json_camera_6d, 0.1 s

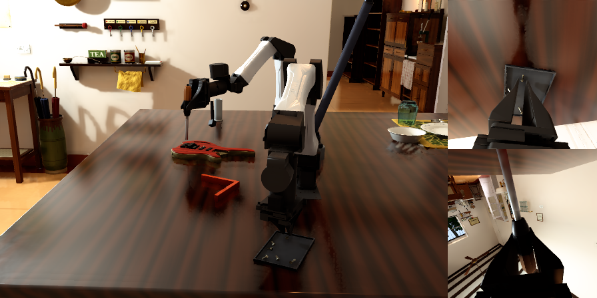R -141 -154 1665, -71 27 -65, 71 23 -67, 27. L 147 188 1042, -1 96 27, 88 14 -45, 14. Camera 1262, 1 -96 -28
{"right": {"position": [-0.141, -0.154, 1.665], "rotation": [0.033, 0.936, 0.350, 0.707, 0.226, -0.670], "gripper": 0.027}, "left": {"position": [0.147, 0.188, 1.042], "rotation": [0.474, -0.235, 0.849, 0.880, 0.137, -0.454], "gripper": 0.014}}

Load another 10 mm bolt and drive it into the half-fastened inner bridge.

{"right": {"position": [-0.141, -0.154, 1.665], "rotation": [0.034, 0.936, 0.350, 0.706, 0.226, -0.671], "gripper": 0.017}, "left": {"position": [0.148, 0.189, 1.043], "rotation": [0.474, -0.235, 0.849, 0.880, 0.137, -0.454], "gripper": 0.014}}
